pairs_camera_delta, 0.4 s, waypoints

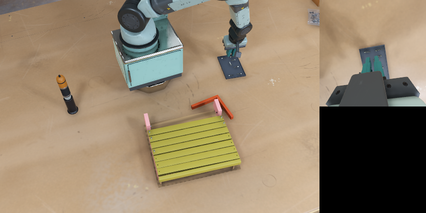R 332 -252 1653, 0 37 93, 98 -17 7, 12. Camera 1219, -5 -62 -78

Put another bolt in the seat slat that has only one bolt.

position x=+4 y=+24 z=+1 rotation rx=+24.6 ry=-4.7 rz=+1.5
